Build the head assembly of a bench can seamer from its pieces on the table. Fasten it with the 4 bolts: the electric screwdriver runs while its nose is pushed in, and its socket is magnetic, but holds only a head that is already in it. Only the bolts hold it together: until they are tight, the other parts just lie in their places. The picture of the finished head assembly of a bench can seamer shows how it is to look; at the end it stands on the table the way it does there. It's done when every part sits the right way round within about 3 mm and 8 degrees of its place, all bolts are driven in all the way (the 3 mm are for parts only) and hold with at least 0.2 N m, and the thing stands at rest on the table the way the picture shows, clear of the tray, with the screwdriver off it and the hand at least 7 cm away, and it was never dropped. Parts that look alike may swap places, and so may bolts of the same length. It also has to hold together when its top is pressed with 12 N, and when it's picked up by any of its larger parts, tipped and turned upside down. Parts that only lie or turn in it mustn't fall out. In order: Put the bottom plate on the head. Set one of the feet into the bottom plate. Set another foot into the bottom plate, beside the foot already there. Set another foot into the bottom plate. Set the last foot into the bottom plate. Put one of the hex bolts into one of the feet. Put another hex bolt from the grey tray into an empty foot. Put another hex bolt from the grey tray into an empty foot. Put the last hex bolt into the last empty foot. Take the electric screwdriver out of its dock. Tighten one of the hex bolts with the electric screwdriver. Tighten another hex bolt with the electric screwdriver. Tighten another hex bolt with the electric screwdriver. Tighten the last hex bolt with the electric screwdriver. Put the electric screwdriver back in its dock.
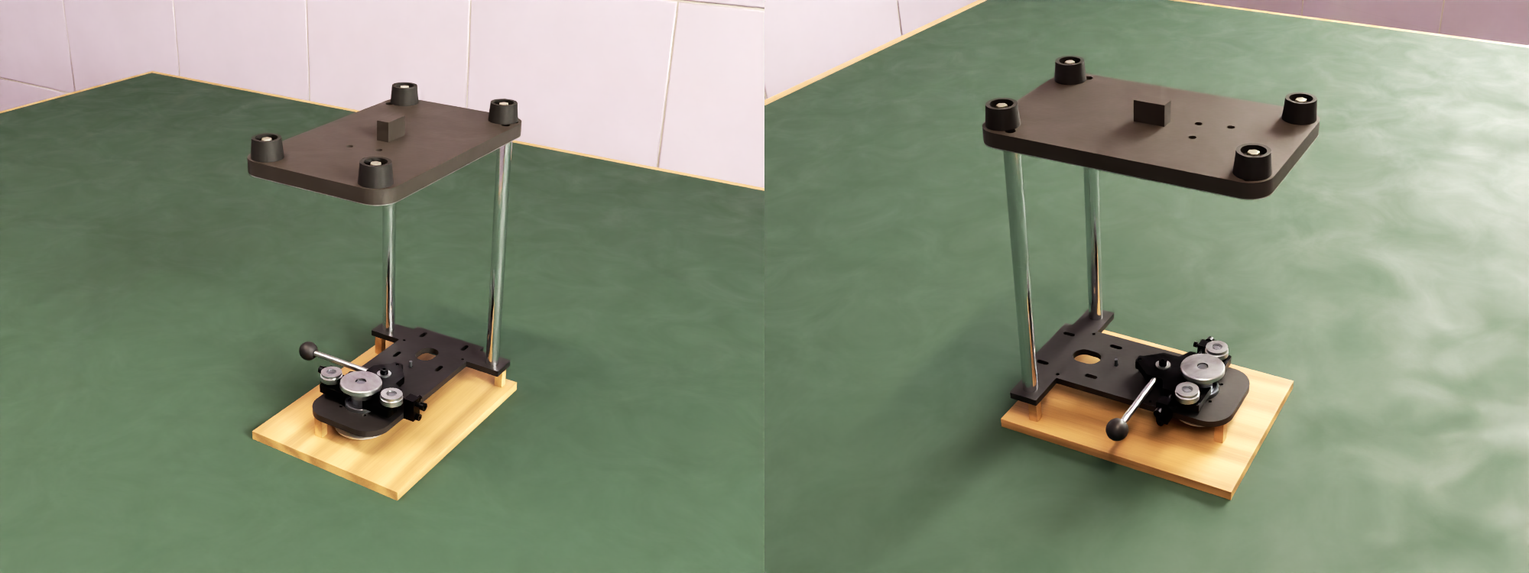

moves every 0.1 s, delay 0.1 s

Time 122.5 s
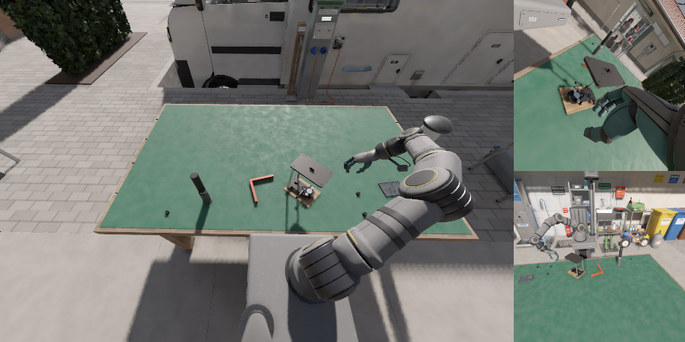C554 R600647355497600497403498525029t512518605i520560605m505561605e587577291 E501555

R531535498501525499500
R530535499501525499500
R530536500501525498500
R530536500501525498500
R529536500501525498500
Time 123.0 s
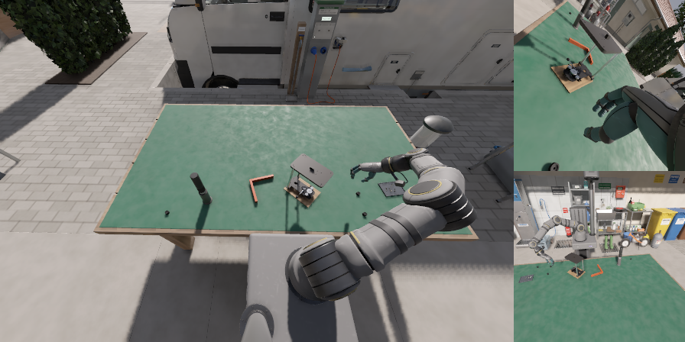C554 R612661355497600499417498555029t512518605i520560605m505561605e591583288 E501555

R529535499501525498500
R528534498500524499500
R526534497500523499500
R524532498500520499500
R519528499501516498500
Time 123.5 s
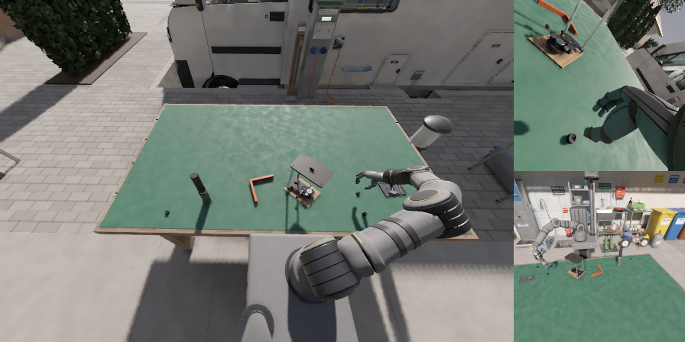C554 R623675354498600500439499579029t512518605i520560605m505561605e595590286 E501555

R513521500501511499500
R508514499
R504508499500503499500
hold
hold
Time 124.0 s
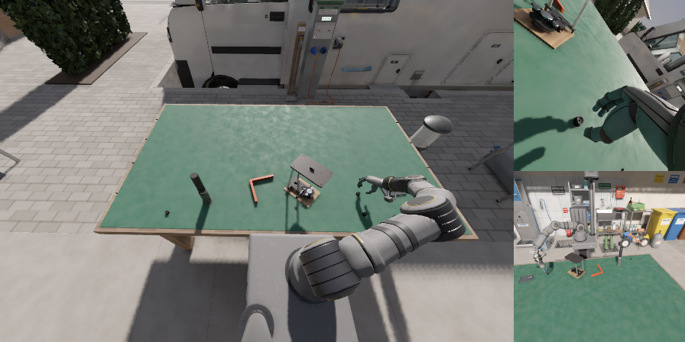C554 R628683354499600501452499588029t512518605i520560605m505561605e597595286 E501555

hold
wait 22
R498503500
R497506500
R495511499
R494514499
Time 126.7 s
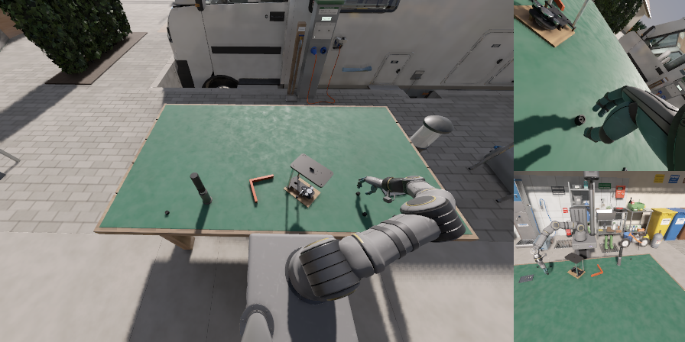C554 R628684353500600500452500588029t512518605i520560605m505561605e597595286 E501555

R493516498
R494516499
R496513499
R498510499
hold
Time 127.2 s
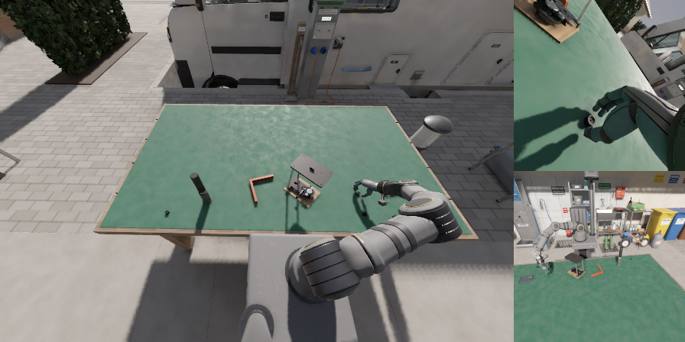C554 R626690353500600500452500588029t512518605i520560605m505561605e597598285 E501555

R500503500
hold
hold
R500500501t500503500m500499500
Rt500507500i499496500m500495500
hold
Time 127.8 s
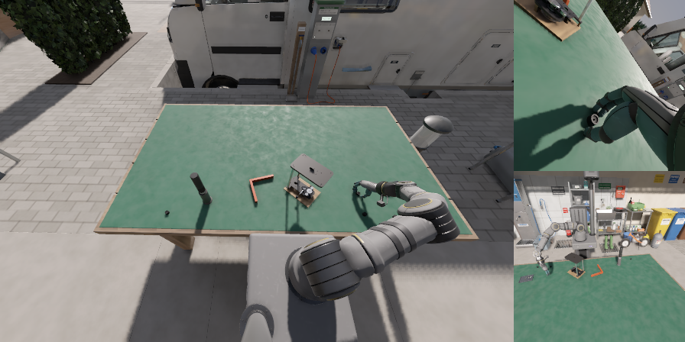C554 R626692353500600500452500588029t513519605i520560605m505560605e597598286 E501555

Rt500507500i500496500m500495500
Rt500506499i500496500m500495500
Rt500506499i500496500m500495500
Rt500506499i500496500m500495500
Rt500504500i500496500m500495500
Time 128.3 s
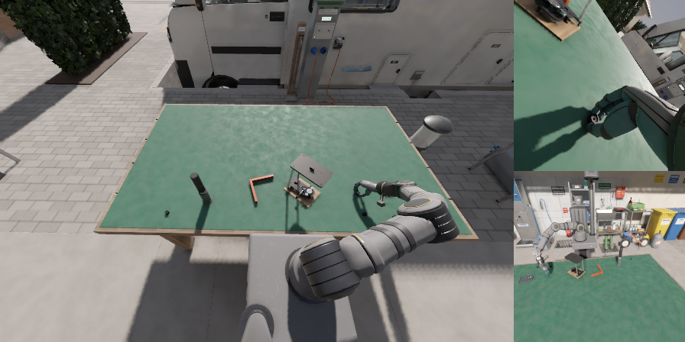C554 R626692353500600500452500588014t513527604i520554605m505552605e597599286 E501555

Rt501500500i500501500m500499500
Rt501503499i500499500m500499499
hold
R500499500t500505499i500497500m500497499
R500498500
R500495500i499497499
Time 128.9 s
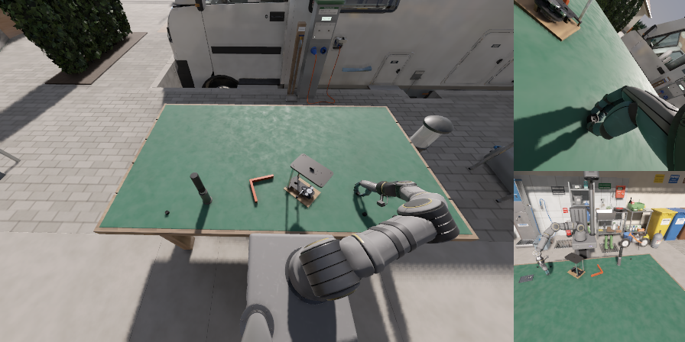C554 R626692353500600500452500588012t513527604i520553606m505551605e597599286 E501555

R500492500
R500490500
R500488500
R499489501
R499492501
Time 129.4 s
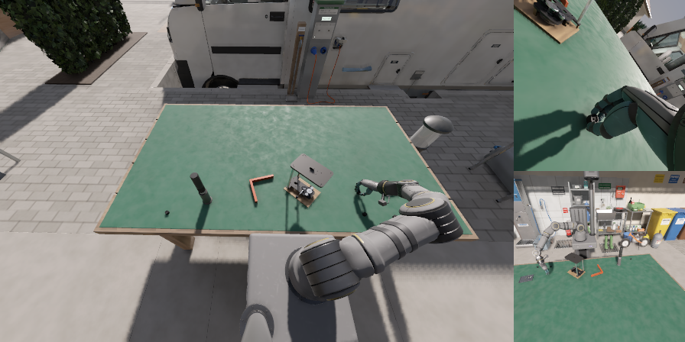C554 R626689353500600500452500588011t513527605i520552605m505550605e597596285 E501555

R500495501
R500497500
hold
hold
hold
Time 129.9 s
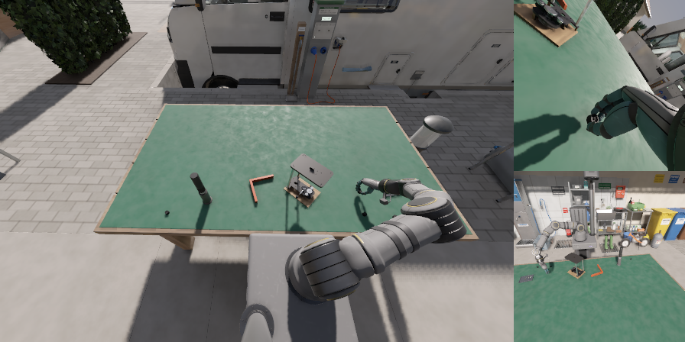C554 R626687353500600500452500588011t513527605i520552605m505550605e597595285 E501555

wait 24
Rt499505498
hold
hold
Rt501505499i500499500
hold
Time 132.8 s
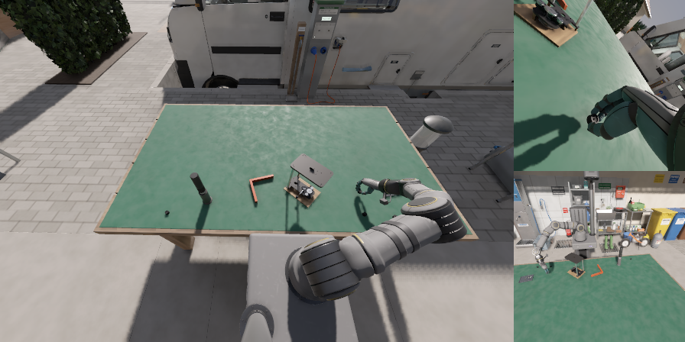C554 R626687353500600500452500588011t512528604i520552605m505550605e597595285 E501555

hold
Ri500498499
Rt500504499i500497499
hold
hold
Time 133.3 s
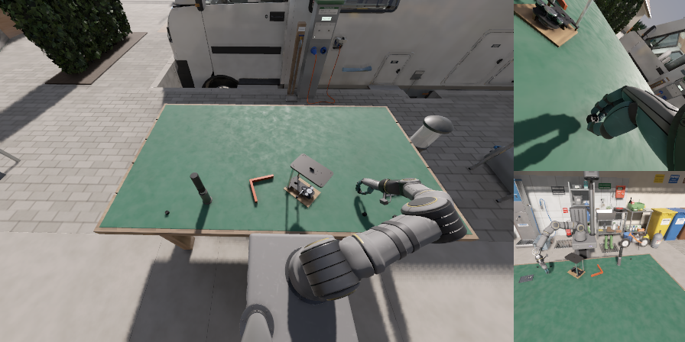C554 R626687353500600500452500588011t512528604i520553605m505550606e597595285 E501555

hold
hold
R498498501
R495496502
R490491503500501500500
R483486505500502501500
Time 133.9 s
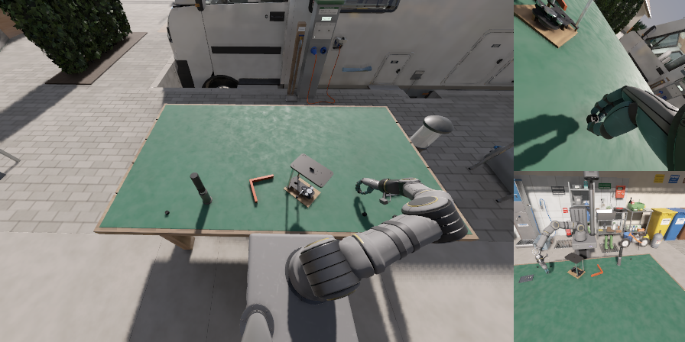C554 R625686353500600500452500588011t512528604i520553605m505550606e597594285 E501555

R476479508500503501500t501504499
R467472511499503501500
R460466513499504500500
R454461514499505500500
R450458515500505500500
